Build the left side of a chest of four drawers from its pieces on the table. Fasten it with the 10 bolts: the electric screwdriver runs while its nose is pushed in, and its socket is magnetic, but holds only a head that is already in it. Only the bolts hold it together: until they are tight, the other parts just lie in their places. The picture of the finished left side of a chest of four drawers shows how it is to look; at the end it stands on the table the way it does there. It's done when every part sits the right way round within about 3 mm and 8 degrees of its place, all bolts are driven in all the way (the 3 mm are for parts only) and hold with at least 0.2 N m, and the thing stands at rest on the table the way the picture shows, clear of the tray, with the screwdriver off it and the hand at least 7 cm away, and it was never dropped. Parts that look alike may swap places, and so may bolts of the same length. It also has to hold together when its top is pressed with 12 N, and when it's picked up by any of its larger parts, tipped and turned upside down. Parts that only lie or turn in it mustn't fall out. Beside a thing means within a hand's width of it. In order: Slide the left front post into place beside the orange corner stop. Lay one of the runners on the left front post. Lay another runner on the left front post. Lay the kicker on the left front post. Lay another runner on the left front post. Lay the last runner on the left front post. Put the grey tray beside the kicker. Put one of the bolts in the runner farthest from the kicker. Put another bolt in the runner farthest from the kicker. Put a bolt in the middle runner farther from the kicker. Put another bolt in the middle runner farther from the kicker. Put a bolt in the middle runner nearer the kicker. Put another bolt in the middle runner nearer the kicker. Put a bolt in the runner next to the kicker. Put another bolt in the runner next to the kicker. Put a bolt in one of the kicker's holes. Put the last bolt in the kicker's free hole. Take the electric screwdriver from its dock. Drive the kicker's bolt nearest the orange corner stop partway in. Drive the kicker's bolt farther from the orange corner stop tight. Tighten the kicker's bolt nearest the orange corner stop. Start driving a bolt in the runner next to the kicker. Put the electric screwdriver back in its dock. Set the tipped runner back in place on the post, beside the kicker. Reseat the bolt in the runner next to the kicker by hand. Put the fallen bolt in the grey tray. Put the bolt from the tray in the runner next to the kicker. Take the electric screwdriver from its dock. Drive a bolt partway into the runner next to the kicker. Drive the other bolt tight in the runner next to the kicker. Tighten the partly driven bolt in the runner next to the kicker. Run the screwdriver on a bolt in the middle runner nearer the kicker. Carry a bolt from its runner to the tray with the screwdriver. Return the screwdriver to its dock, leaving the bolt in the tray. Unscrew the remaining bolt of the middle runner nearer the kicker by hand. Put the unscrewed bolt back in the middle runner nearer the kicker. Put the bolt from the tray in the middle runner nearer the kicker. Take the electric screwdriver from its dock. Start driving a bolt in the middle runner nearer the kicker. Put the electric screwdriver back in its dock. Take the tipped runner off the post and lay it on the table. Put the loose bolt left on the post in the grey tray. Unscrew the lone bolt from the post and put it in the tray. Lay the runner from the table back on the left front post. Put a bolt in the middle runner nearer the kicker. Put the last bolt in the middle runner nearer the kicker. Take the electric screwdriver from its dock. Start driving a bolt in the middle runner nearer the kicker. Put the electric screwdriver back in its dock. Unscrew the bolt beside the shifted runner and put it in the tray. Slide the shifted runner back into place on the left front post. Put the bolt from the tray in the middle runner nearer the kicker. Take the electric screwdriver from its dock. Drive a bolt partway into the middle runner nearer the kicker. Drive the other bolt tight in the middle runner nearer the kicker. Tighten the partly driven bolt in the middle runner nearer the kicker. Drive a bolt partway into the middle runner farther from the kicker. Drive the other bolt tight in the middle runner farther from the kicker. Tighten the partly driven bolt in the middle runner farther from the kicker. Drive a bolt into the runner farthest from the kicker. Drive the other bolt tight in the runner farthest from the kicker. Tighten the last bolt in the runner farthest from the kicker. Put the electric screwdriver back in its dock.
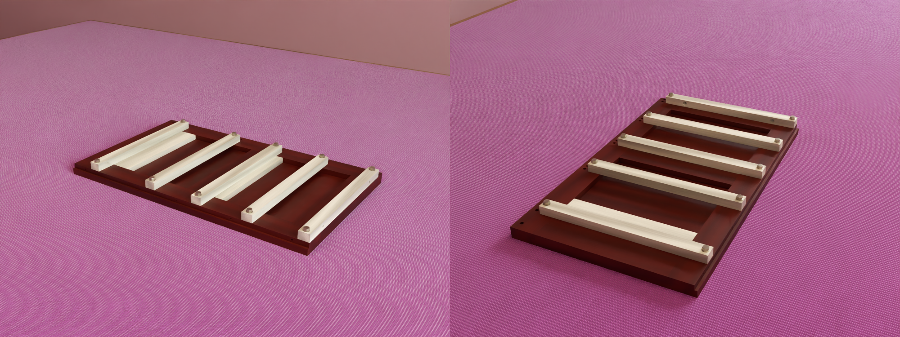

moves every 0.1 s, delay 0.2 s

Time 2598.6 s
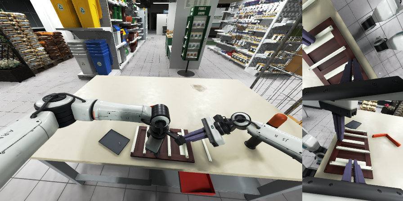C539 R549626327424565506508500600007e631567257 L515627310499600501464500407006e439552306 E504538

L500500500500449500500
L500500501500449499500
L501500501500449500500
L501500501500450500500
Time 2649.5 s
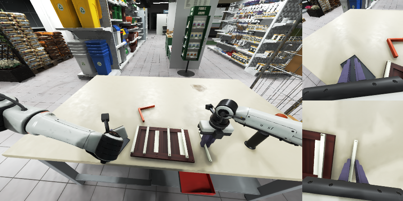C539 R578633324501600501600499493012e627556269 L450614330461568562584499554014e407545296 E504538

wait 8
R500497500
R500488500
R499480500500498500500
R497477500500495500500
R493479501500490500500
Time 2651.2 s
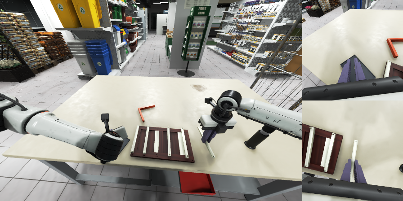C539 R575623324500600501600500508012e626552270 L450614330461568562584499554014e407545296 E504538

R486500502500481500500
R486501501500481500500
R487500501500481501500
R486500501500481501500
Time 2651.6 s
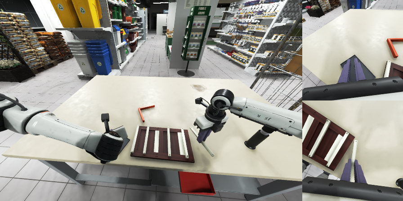C539 R569623324500600501593499536012e623552274 L450614330461568562584499554014e407545296 E504538

R486500502500481500500
R486500502500481500500
R486499502500481500500
R486499501500481500500
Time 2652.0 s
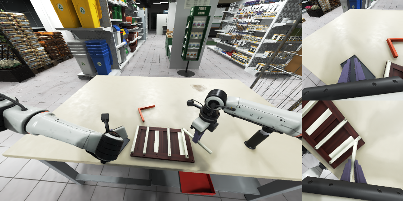C539 R563623325500600501579500562012e620553277 L450614330461568562584499554014e407545296 E504538

R486500501500481500500
R486500501500480500500
R486500501500480500500
R486500502500481501500
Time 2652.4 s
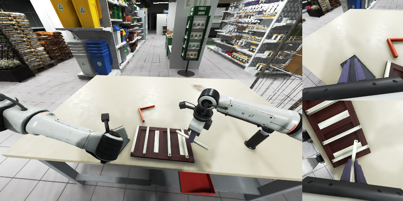C539 R557623325500600500557500582012e616553280 L450614330461568562584499554014e407545296 E504538

R487500502500481501500e492496507
R487499501500481500500
R486499501500481500500
R486500501500481500500
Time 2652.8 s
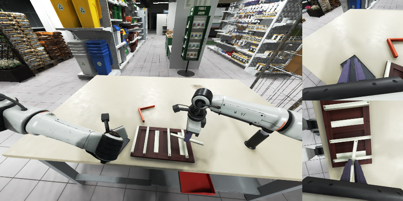C539 R552623326499600500530500595012e613552283 L450614330461568562584499554014e407545296 E504538

R487500502500481500500
R487500502500481500500
R486500501500481500500
R486500501500481500500
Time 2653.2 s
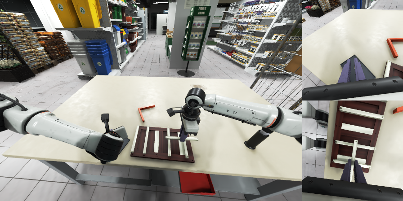C539 R546623327499600500502500600012e608552286 L450614330461568562584499554014e407545296 E504538

R486500501500481500500
R486500501500481500500
R486499501500481500500
R487499502500481501500
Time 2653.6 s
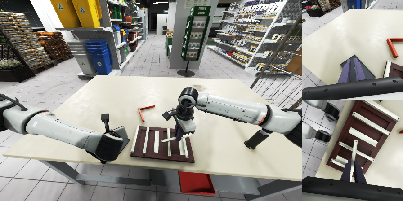C539 R540623327500600499473501596012e604551289 L450614330461568562584499554014e407545296 E504538

R487500502500480501500
R486500501500480500500
R485500501500481500500
R486500502500481500500
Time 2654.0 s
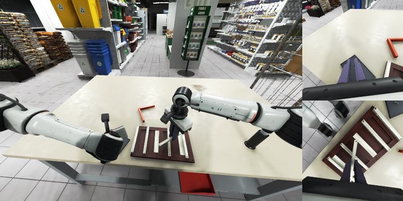C539 R534623328499600499445501584012e599551291 L450614330461568562584499554014e407545296 E504538

R486500502500481500500
R486499501500481500500
R486499501500481500500
R486500501500481500500
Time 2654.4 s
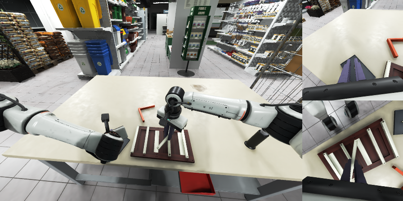C539 R528623329500600499423501564012e594551294 L450614330461568562584499554014e407545296 E504538

R486500501500481500500
R486500501500481500500
R487500501500481501500
R488501502500482501500
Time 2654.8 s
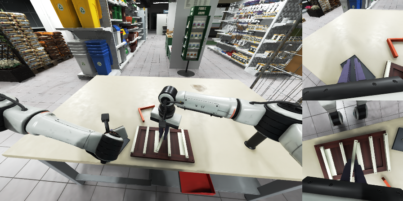C539 R521622329501600498408501539012e588550296 L450614330461568562584499554014e407545296 E504538

R490504501500485500500
R493508500501490500500
R496512500501495500500
R498512500500498500500
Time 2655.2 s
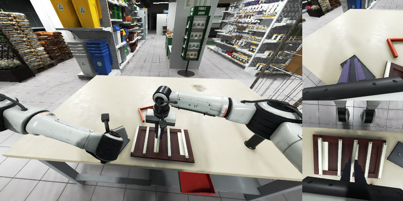C539 R516623330501600498401501514012e583550297 L450614330461568562584499554014e407545296 E504538

R500509500
R501505500
hold
R500501500
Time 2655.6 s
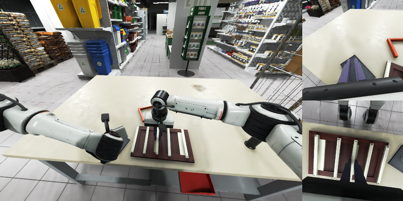C539 R515628330501600499400501509012e582553297 L450614330461568562584499554014e407545296 E504538

hold
hold
hold
hold
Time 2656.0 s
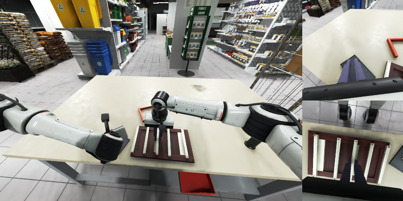C539 R515628330501600499400501509012e582553297 L450614330461568562584499554014e407545296 E504538

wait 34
R500502501
R500503502
R500503501
R500503501
hold
R500501500
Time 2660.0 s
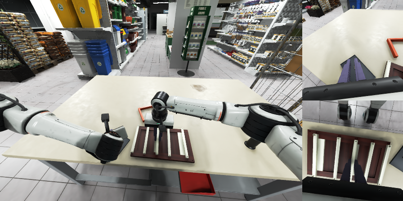C539 R515629330501600499400501509012e582553297 L450614330461568562584499554014e407545296 E504538

R499501499
hold
hold
R501501500
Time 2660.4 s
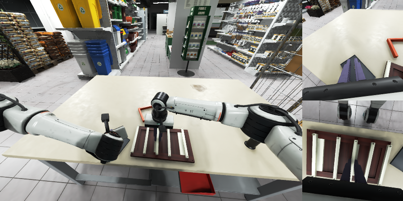C539 R515630331501600499400501509012e582554297 L450614330461568562584499554014e407545296 E504538

hold
R500501500
R500502500
R500503500
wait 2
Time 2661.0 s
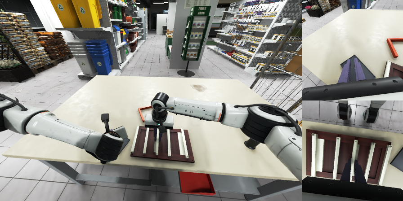C539 R515630331501600499400501509012e582554297 L450614330461568562584499554014e407545296 E504538

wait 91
R500502500
R500501500500500500515
hold
hold
hold
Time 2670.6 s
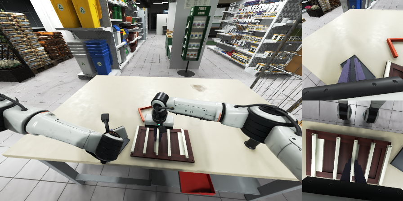C539 R515630330501600499400501509012e582554297 L450614330461568562584499554014e407545296 E504538

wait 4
R500500500
hold
R500497500 L500500500500501500497
R500489500 L500500500498503503507
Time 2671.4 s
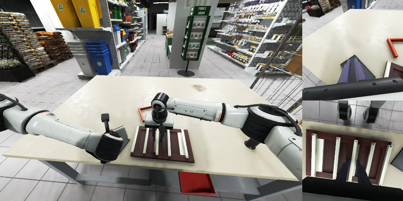C539 R515631330501600499400501509027e582554297 L450614330461568562584499554014e407545296 E504538

R500482500500502501482 L500500501496505505500
R500482500500506503500 L500500501494508508500
R500485500500510505500 L500501500493511510500
R499492500499514508500 L501501500492513511500
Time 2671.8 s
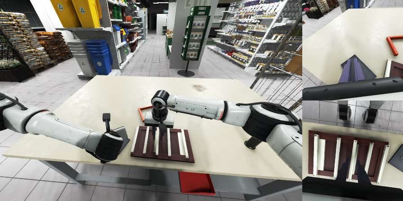C539 R515626330500600499401500510027e583552297 L450614331461568562587504550011e407544296 E504538

R499497500498516509500 L500501500492513512500
R499500500498516509500 L500501500492513512500
R499500500498517509500 L500501500492513511500
R498499500498517509500 L500500500492512511500
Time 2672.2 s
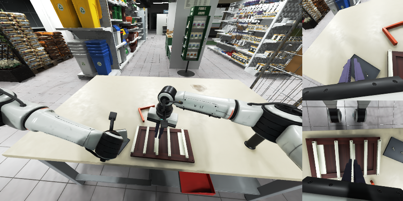C539 R515622330489599499405490529007e589552295 L450614331461569561592524532011e408541297 E504538

R499499500497516509500 L500501500492512512500
R499500501497516509500 L500501500492513512500
R499500500496516509500 L500500500491513511500e505488502
R499499500495516510500e515508491 L500500500491513511500
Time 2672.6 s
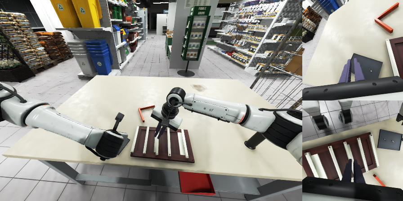C539 R515622330476597500417480552007e596556292 L451614331460570560590542510011e410537297 E504538

R499500500495516510500 L500501500492513511500e505490501
R499502499494515509500 L500502500492513511500
R499498501494515510500 L501499501492513511500
R499500500494515510500 L500502500492513511500
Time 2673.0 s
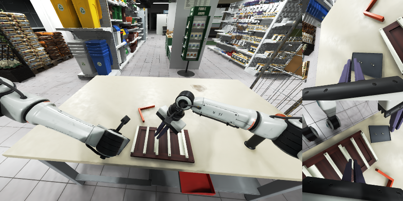C539 R514623330462593501436474572007e602560288 L451615332460571558581557486011e412533298 E504538

R499501500493515509500 L500502500492513511500
R499501500492515509500 L500501500491513511500
R500501500492514510500 L500501500491513511500
R500501500492513510500 L500501500492513511500
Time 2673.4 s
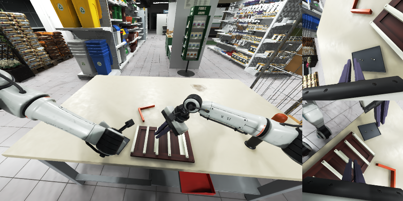C539 R514622330450587502458474587007e607563284 L451615332460571558566566464011e414529299 E504538

R499501500491513510500 L500501500492513511500
R499500500490514510500 L500501500492513510500e500500500
R500501500490513510500 L500501500492513510500
R500501500490512510500 L500502500492514511500e501499500
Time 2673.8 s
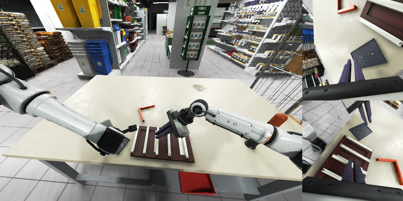C539 R513622330438579503481482597007e612567279 L452616332460572557545569444011e416526299 E504538

R500502500490512509500 L500502500492514511500e498503499
R500504501493509507500 L500501500492513510500e496505499
R500507501496506505500 L500501500492513510500
R500510500497503503500 L500502501492514511500e501500500
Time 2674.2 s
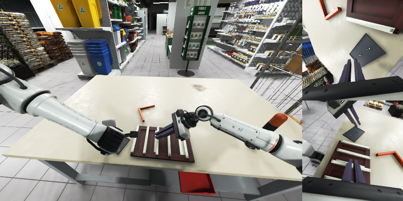C539 R513623329428570504502496600007e615571274 L452617332460572556520567428011e415526299 E504538

R500511499 L500502501491514511500e497505500
R500508500500500500500 L500501500491513510500
R500506500 L500502500492513510500
R500507499 L501503500492514510500e498505499
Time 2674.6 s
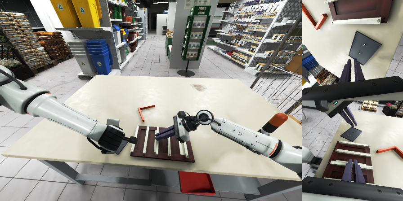C539 R513626330425566505508502600007e615574272 L453617332460573555494558418011e414527299 E504538

L500502501492514510500
L499502500492514510500
L501501501492514510500e501497500
L500502500491514510500e496505500
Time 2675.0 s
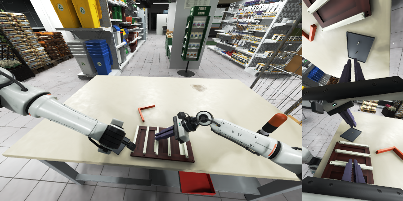C539 R512626330424565506508501600007e615575272 L453619331460574554469544416011e414528299 E504538

L500502501491514510500
R501508499 L500502501492514510500
L500503500492514510500e501499500
L500502500492514510500e495506498
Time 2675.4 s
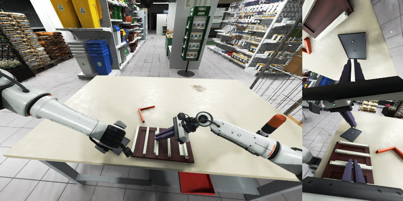C538 R506626326424565506509501600007e608573268 L447619328461575553445527421011e408527296 E504538

L500503501492513509500
L500505501493511508500
L500508501495508506500
L500513500497504503500e502509502
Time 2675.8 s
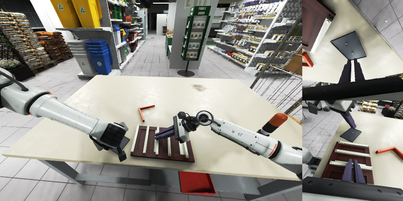C539 R513626330424565506508501600007e615575272 L453621331460576552427508432011e414528299 E504538

L500513500499502501500e498515501
L500508501
hold
L500501500
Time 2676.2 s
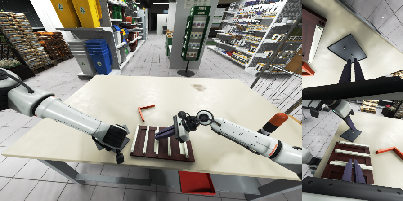C539 R513625330424565506508501600007e615574272 L453625330460576551422501438011e415531300 E504538

hold
hold
hold
hold
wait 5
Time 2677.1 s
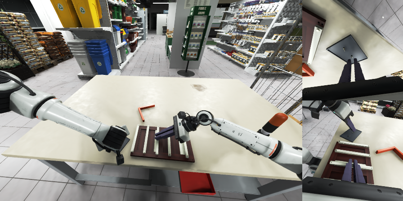C539 R513626330424565506508501600007e615574272 L453625330460576552422501438011e415532300 E504538

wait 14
L500503501500499500500
L500508502500497500500
L500510502500497500500
L500508501
L500506500
L500504500
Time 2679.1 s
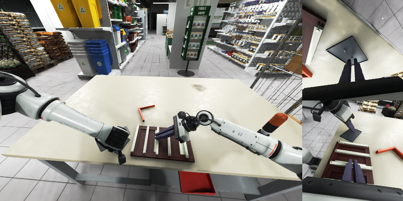C539 R513626330424565506508501600007e615574272 L453628331459576550424501436011e416534301 E504538

L500503501
L500503501
hold
L500503500
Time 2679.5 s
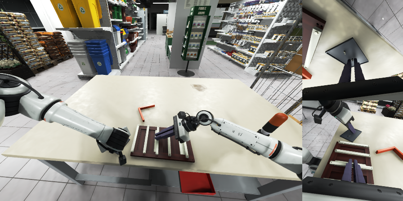C539 R513626330424565506508501600007e615574272 L453630331459576551424501436011e417535301 E504538

L500503500500500500489
hold
L500503500499500499500
hold
hold
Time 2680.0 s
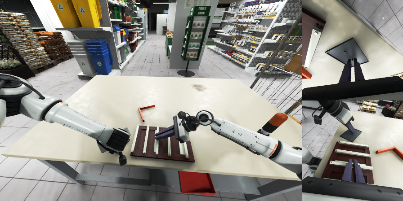C539 R513626330424565506508501600007e615574273 L453630331458575551424501436010e417535301 E504538

hold
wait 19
L500496500
L501487500499499499500
L506482499499498497500
